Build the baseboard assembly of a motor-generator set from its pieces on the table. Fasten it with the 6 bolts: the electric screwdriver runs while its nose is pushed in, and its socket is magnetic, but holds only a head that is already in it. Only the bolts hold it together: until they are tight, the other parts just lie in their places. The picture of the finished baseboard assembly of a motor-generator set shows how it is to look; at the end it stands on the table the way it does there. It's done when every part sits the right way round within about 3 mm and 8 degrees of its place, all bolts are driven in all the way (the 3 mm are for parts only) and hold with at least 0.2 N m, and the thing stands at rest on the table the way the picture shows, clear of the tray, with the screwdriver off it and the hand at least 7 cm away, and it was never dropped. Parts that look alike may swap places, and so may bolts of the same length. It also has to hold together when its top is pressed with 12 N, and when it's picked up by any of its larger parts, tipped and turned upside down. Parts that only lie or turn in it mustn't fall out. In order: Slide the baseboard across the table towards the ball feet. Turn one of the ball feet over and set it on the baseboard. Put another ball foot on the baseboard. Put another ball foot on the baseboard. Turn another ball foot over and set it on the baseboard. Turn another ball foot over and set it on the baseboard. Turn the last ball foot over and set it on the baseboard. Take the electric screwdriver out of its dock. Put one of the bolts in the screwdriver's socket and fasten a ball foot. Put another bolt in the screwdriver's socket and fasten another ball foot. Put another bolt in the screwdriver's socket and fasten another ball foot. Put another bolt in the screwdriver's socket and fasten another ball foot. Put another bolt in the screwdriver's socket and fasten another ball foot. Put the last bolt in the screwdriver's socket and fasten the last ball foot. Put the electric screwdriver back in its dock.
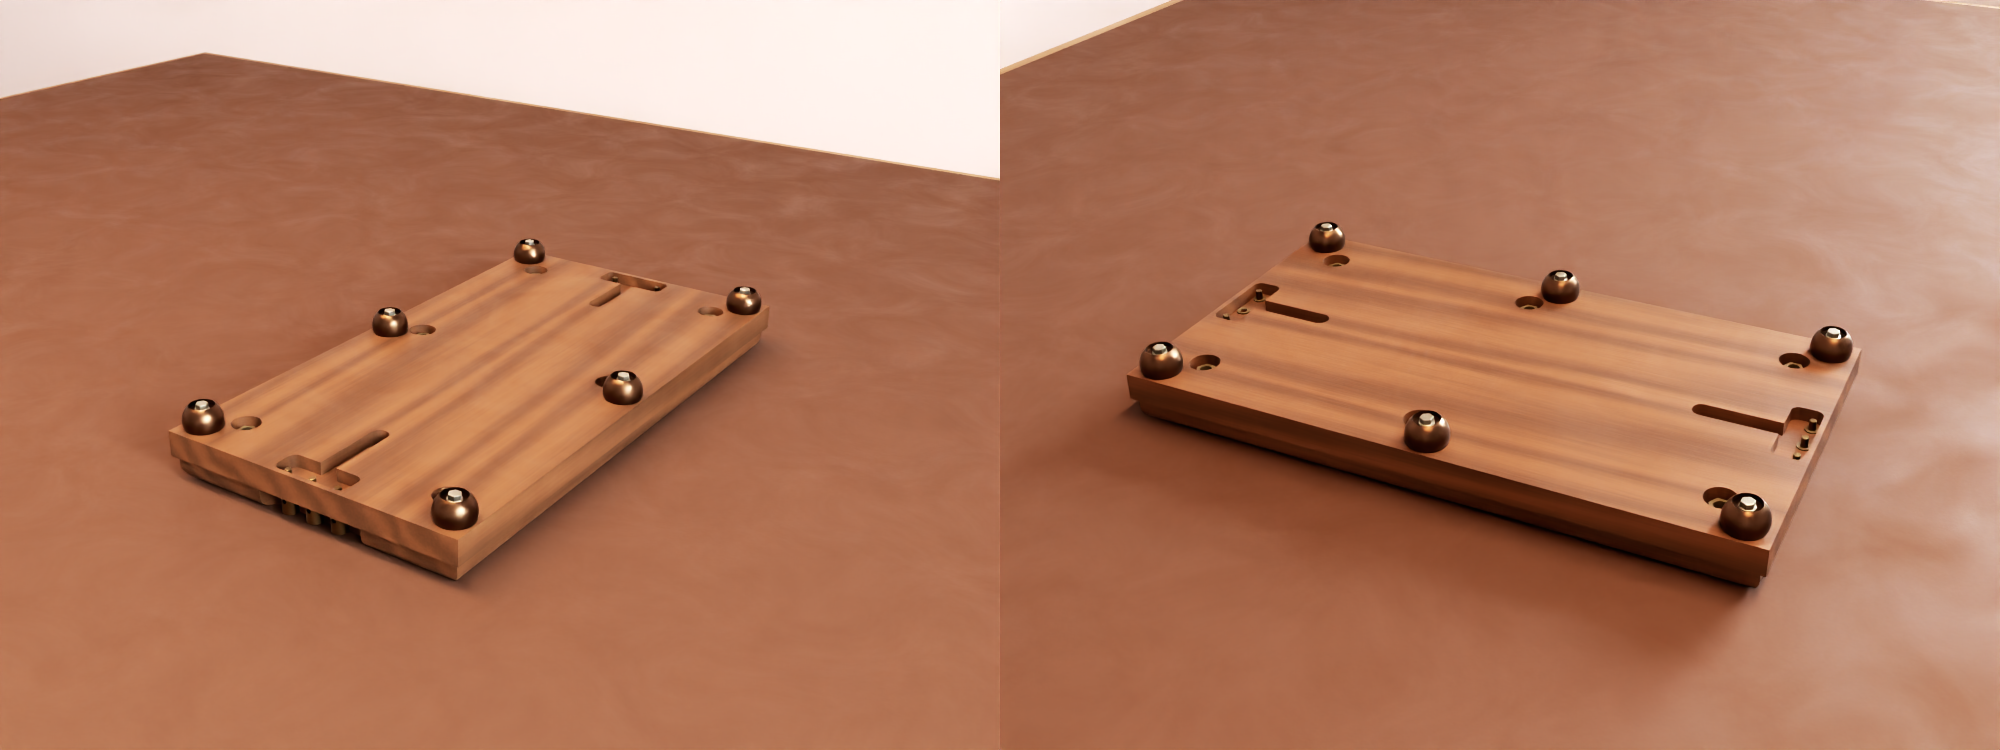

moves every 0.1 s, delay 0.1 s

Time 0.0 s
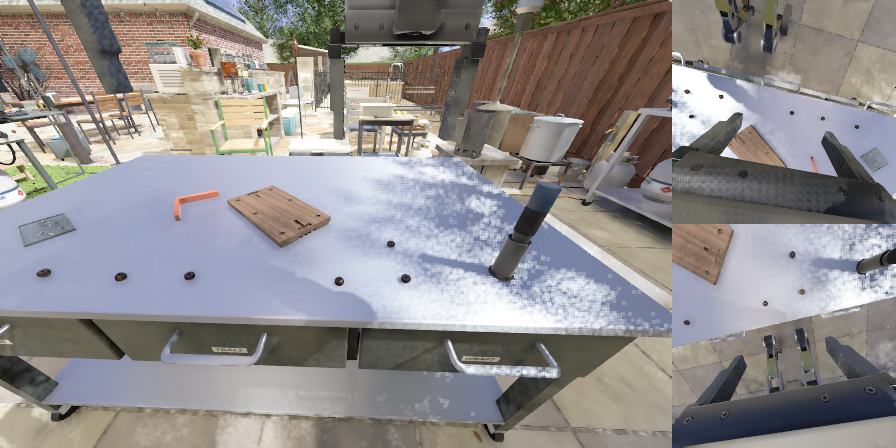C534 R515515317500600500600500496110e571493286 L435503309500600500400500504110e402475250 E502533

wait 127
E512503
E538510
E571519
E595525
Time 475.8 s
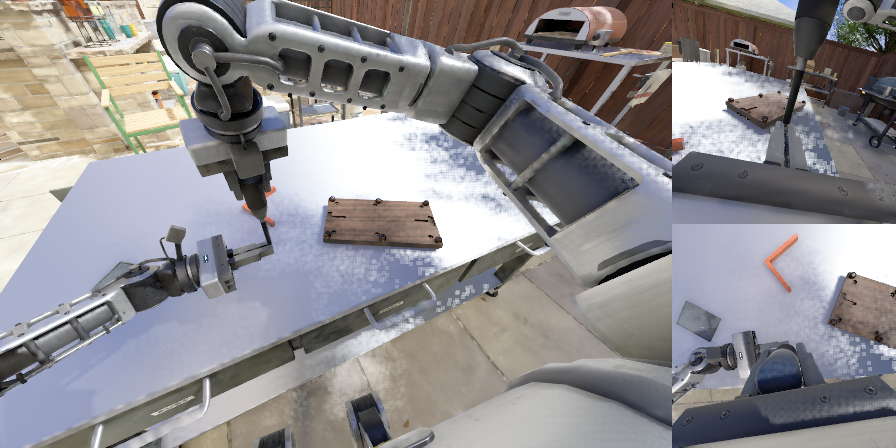C546 R464557325484594529588500548034e542521321 L465591324589507545545500411003e383566239 E482545

hold
hold
hold
hold
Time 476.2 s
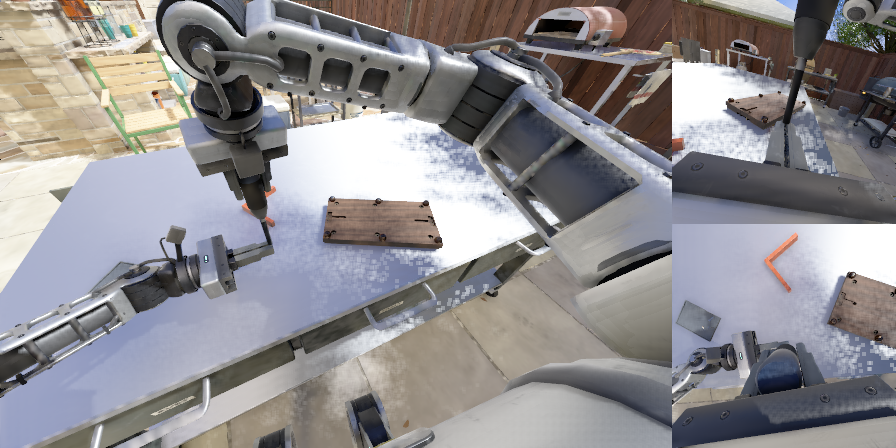C546 R464557325484595528588500548034e542521321 L466591324589506546546500411003e383566239 E482545

hold
hold
hold
hold
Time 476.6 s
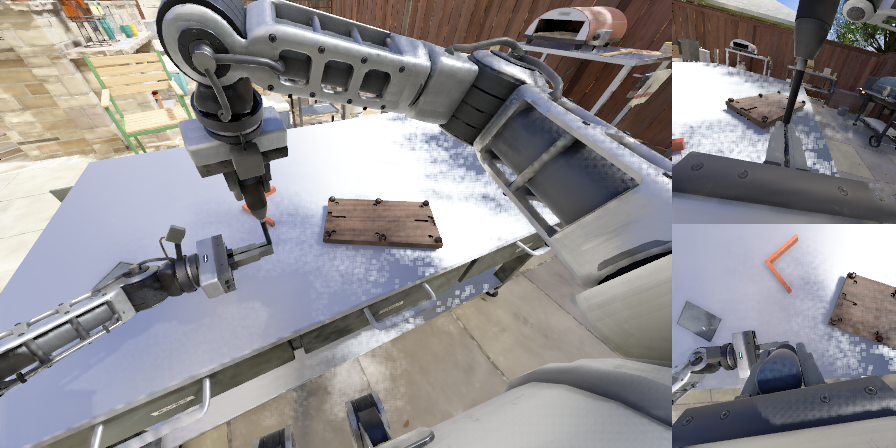C546 R464557325484595529588500548034e542521321 L466591324589506545545500411003e383566239 E482545

hold
hold
hold
hold
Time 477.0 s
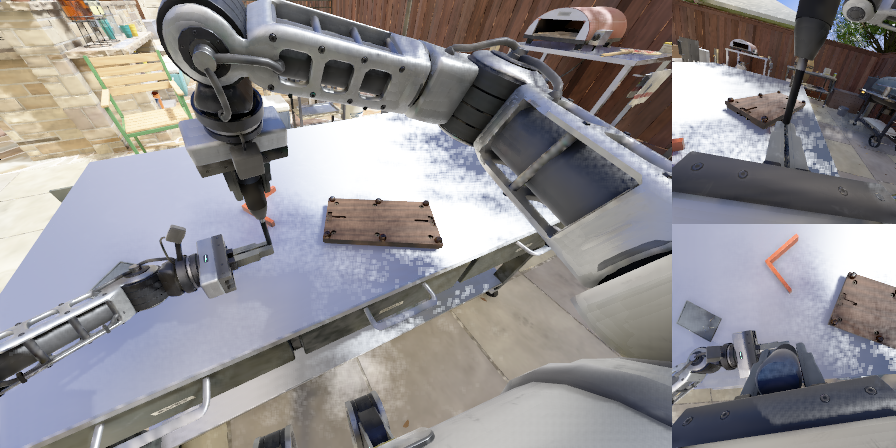C546 R464557325484594529588500548034e542521321 L466591324589506545545500411003e383566239 E482545

hold
hold
hold
hold
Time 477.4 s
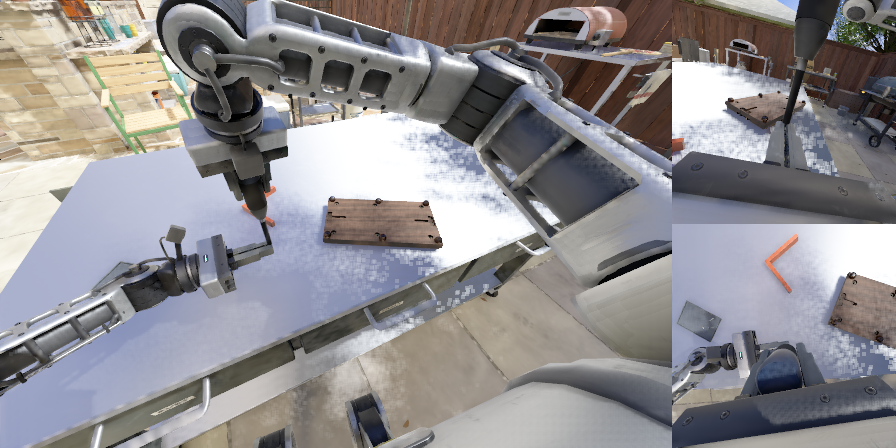C546 R464557325484594529588500548034e542521321 L466591324589506545545500411003e383566239 E482545

hold
hold
hold
hold
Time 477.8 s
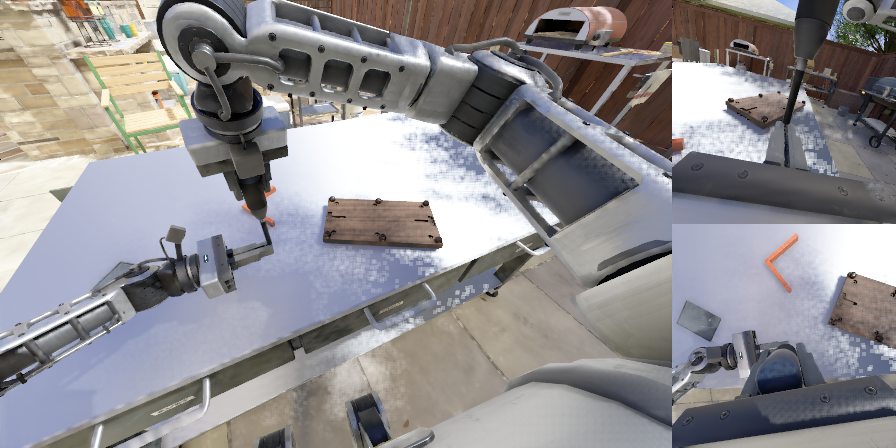C546 R464557325484595528588500548034e542521321 L466591324589506545545500411003e383566239 E482545

hold
hold
hold
hold
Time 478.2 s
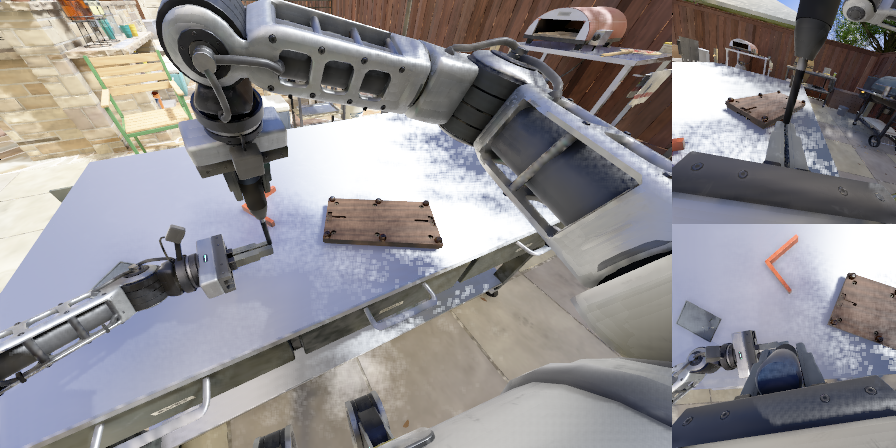C546 R464557325484595529588500548034e542521321 L466591324589506545545500411003e383566239 E482545

hold
hold
R500503500
R500499500
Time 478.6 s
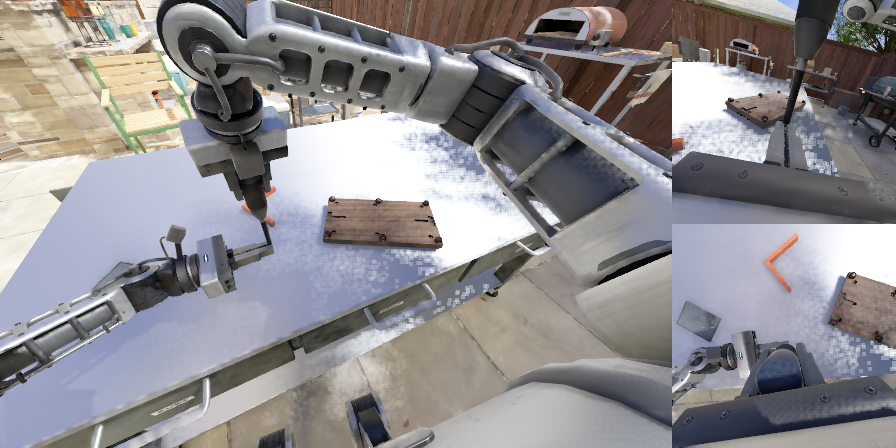C546 R464557325484595528588500548034e542521321 L466591324589506545545500411003e383566239 E482545

R501496500 L500498500500500500515
L500499500500500500511
L499502500500499500500
L499503499
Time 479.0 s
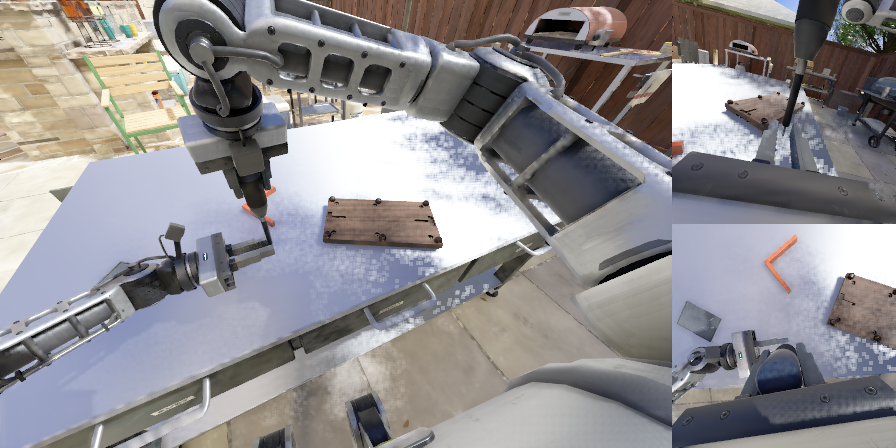C546 R464556325485595529588500548034e542521321 L466590324589506545545500411014e383566239 E482545

R500497499
R500492499 L500501500
R500486499
R501477500
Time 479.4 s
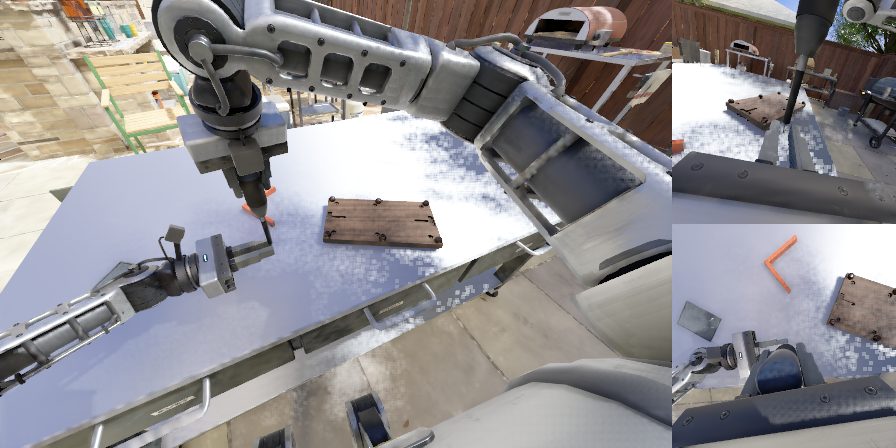C546 R464554325485595529588500548034e542519321 L466590324589506546546500411014e383566239 E482545

R505473504500501500500 L501501500
R518481511500504500500 L504501502500501501500
R531492519500506500500e529495501 L509501506499501503500e501493513
R539499522499507500500e539492499 L518500512498502506500
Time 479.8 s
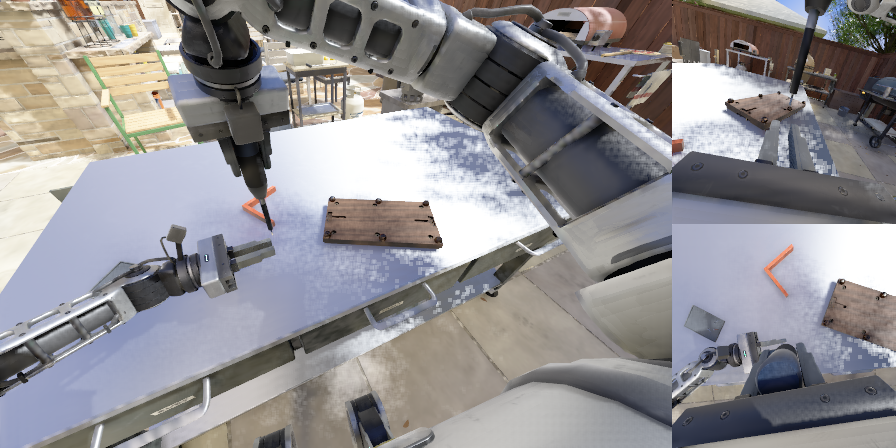C545 R468546327485595529589500546034e544515321 L466590324589506545545500411014e383566240 E482545

R541500522499507500500 L525500516497503509500
R541500521500507500500 L529502519495504511500
R542502521500507499500 L532503522495504512500
R541503523500507499500 L534505523495504513500
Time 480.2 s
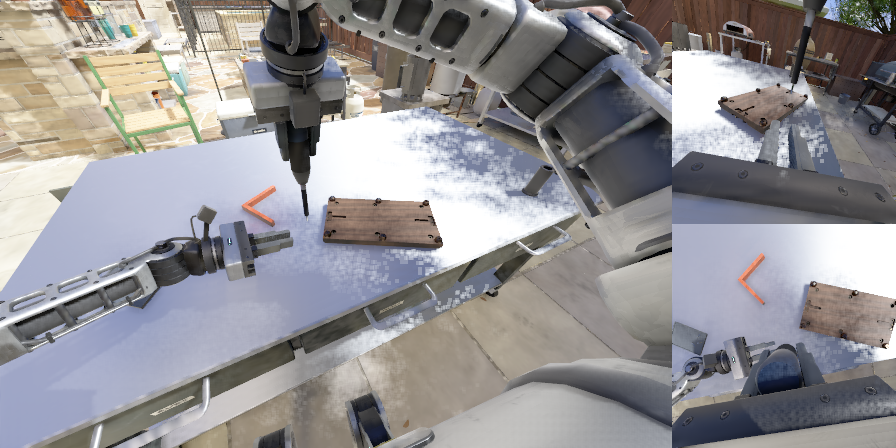C546 R486545337488595530593500536034e561514320 L476591331589519541541501409014e387559253 E482545

R540504524500507500500 L534507523495504513500
R541504524500507500500 L534509523495504512500
R541504523500507500500 L535511523496504512500
R540505523500507500500 L534514524496505513500
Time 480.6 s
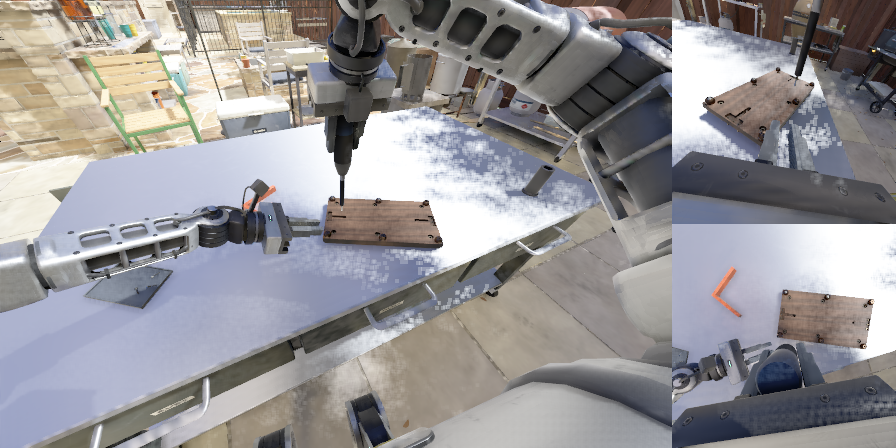C546 R504548347492595530597500526034e576518317 L492594341586538533535501406014e400547272 E482545

R539506523500507500500e525504489 L533517524495504512500
R540507523500507500500 L532518522495504511500
R541507523500507500500 L529517519496504510500
R540508523500507500500 L520516514498502507500
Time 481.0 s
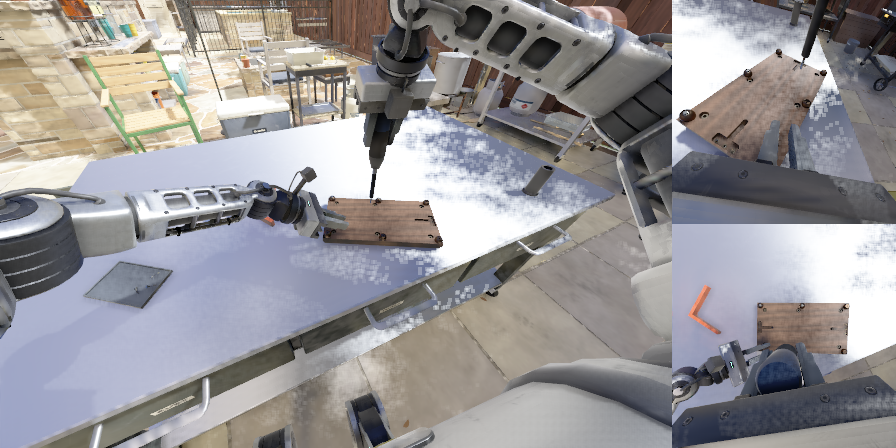C546 R524551359495595531599500514034e589521311 L508601353579557522527500404014e429542287 E482545

R539509522500507499500 L510516508499501504500
R538511522500507499500 L503513504
R538512522501507500500 L501509501
R539512521501507500500 L500505500
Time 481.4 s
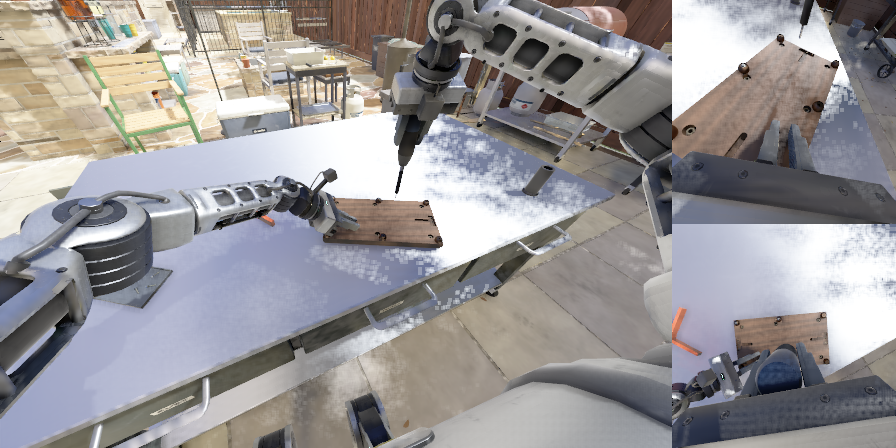C546 R542556369499595531600500503034e596524307 L512608356576562519525500403014e437546287 E482545

R539512520501507500500
R539512521501507500500 L500503500500500501500
R538513521500506500500
R532514518500505500500
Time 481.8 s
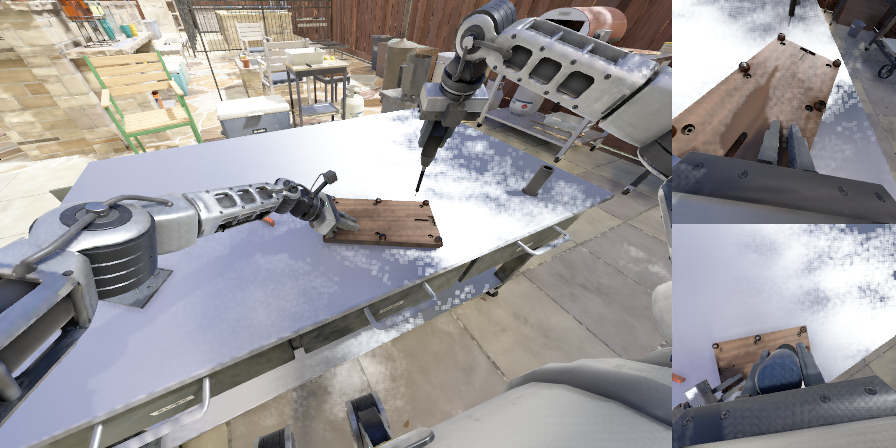C545 R559562378502595532600500493034e599527304 L513608356576562520525500403014e437546288 E482545

R525516513501504500500 L499503499
R514514508
R504511503500501500500
R500506501
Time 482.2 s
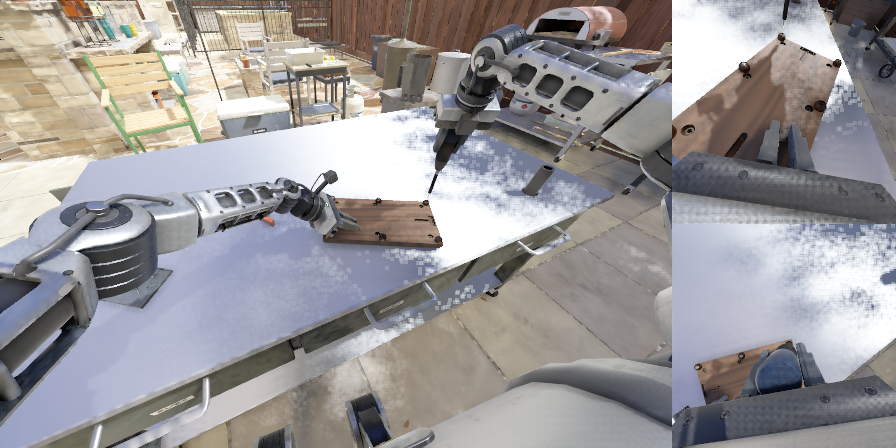C545 R568569383503595532599500488034e600529303 L513608356576562520525500403014e437546288 E482545

hold
hold
hold
hold
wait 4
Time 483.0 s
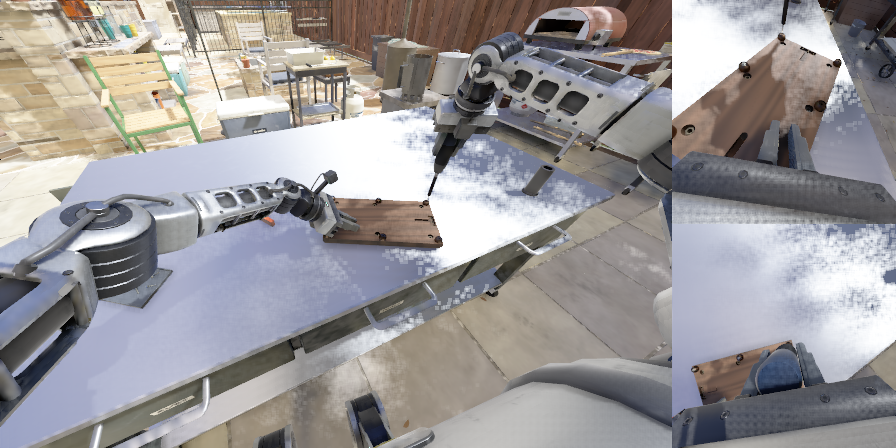C545 R568570383504595532599500488034e600529303 L513608356576562520525500403014e437546288 E482545

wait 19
R499501499
R499503499
R500504499
R500504499
R499504500
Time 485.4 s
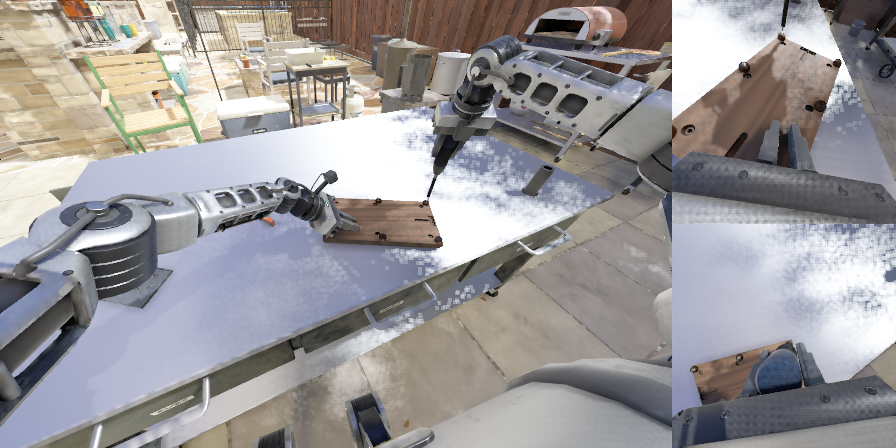C545 R568571383504595532599500488034e601530303 L513608356576562520525500403014e437546288 E482545

R498504501
R498504501
R499504500
R500504500
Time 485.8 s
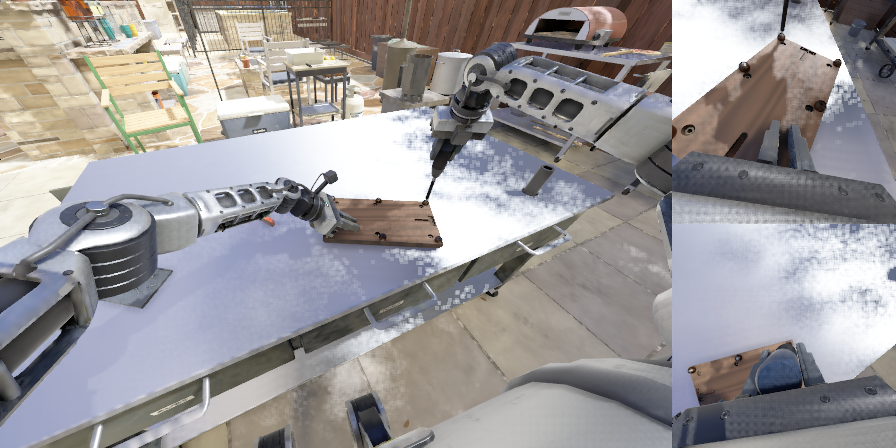C545 R567574383504595532599500488034e601531303 L513608356576562520525500403014e437546288 E482545

R500499500 L500500500500500500500
hold
hold
hold
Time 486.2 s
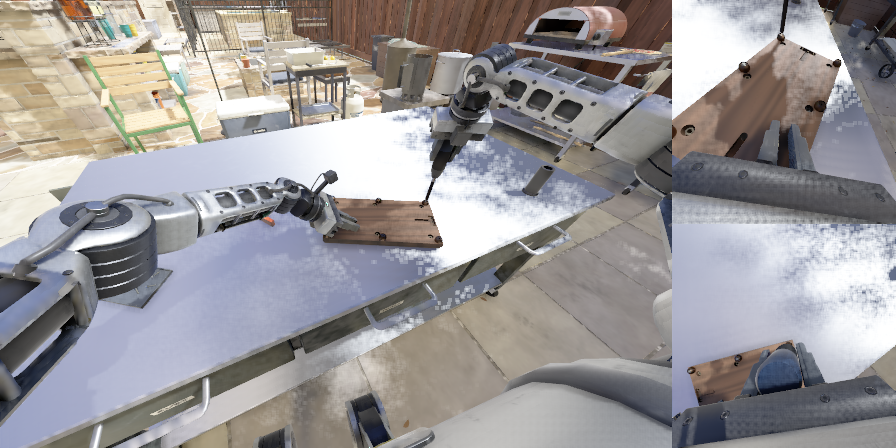C546 R567574383504595532599500488034e601531303 L513608356576562520525500403014e437546287 E482545

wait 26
R500500500
R501501500
hold
hold
R500502501
R500501501
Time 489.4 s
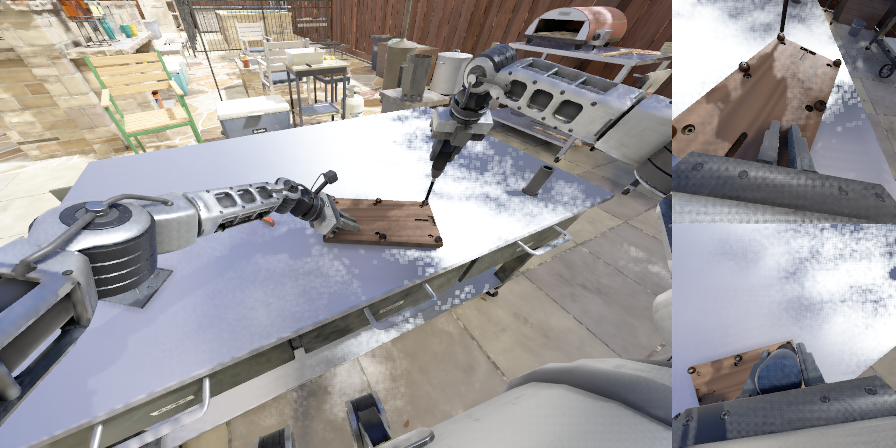C545 R568574383503595532599501488034e601531303 L513608356576562520525500403014e437546288 E482545

R499501500
R499501499
R499501498
R500500498500500500500
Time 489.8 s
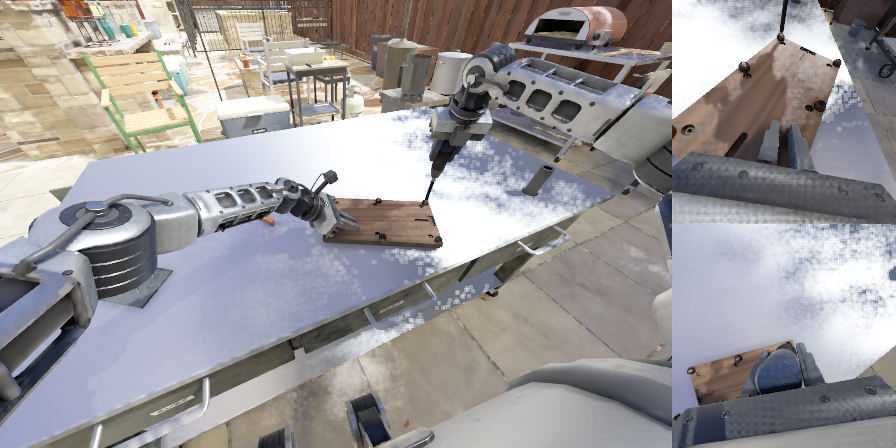C545 R567574383504595532599500488034e601531303 L513608356576562520525500403014e437546288 E482545

R501500499
R502500500
R503500501
hold
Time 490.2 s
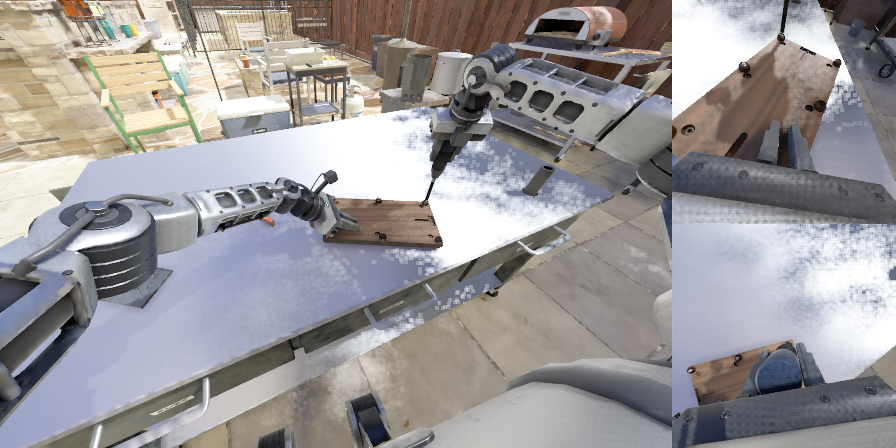C546 R567574383504595532599500488034e601531303 L513608356576562520525500403014e437546288 E482545

R500500502
R499500502
R498500502
R498500501
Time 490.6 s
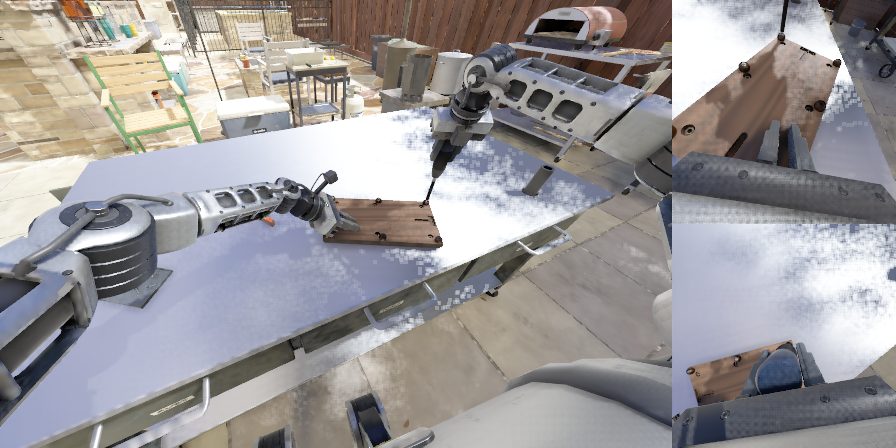C546 R568574383504595532599500488034e600531303 L513608356576562520525500403014e437546288 E482545

R499500499
hold
hold
hold
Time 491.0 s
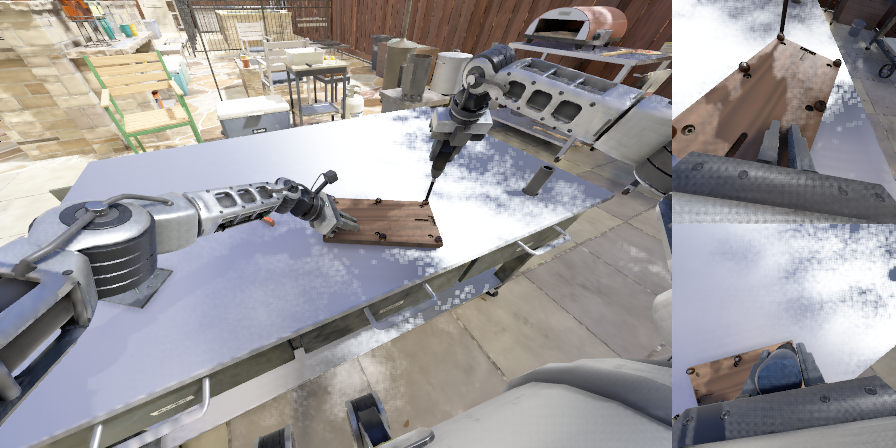C546 R568574383504595532599500488034e601531303 L513608356576562520525500403014e437546288 E482545

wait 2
Re498514501
Le500500500
Re499505500
hold
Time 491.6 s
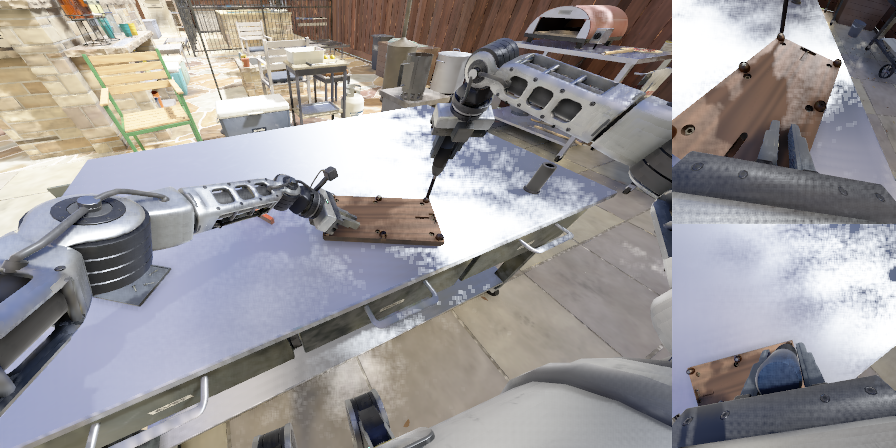C546 R568573383504595532599500488034e600533303 L512607356576562520525500403014e437546287 E482545

hold
hold
hold
hold
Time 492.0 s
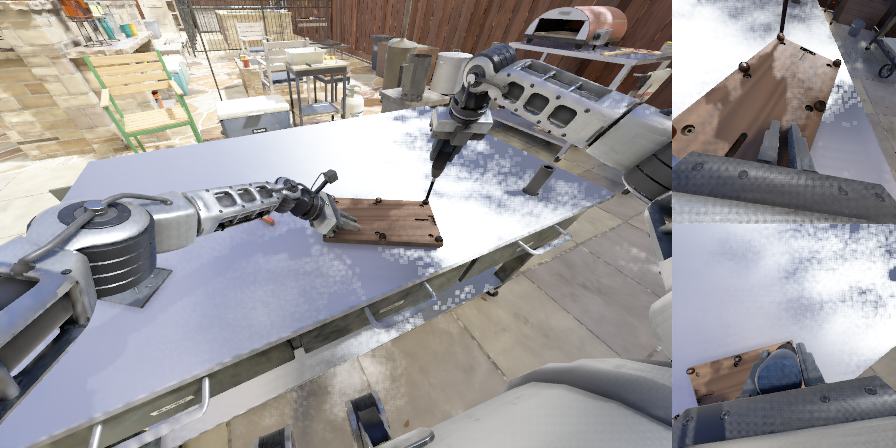C546 R568573383504595532599500488034e600534303 L513607356576562520525500403014e437546288 E482545

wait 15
R500501499
R500503499
R500505499
hold
R500504500
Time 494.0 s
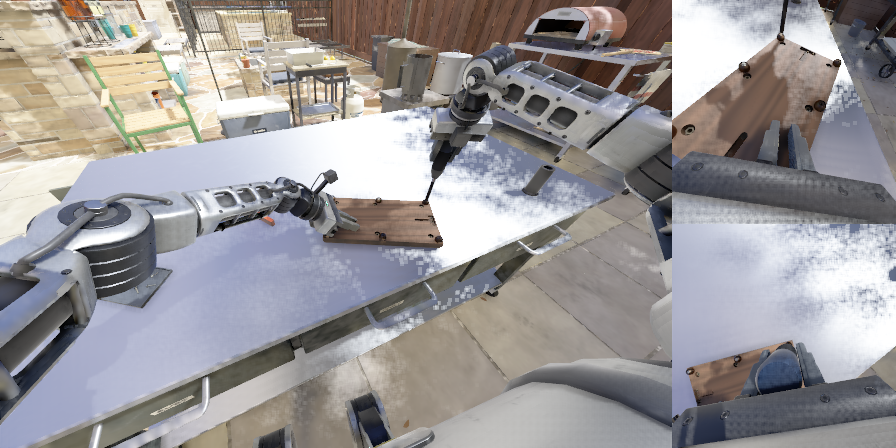C545 R568574383504594533599500488034e600534303 L513607356576562520525500403014e437546288 E482545

R500505500
hold
R500505499
hold
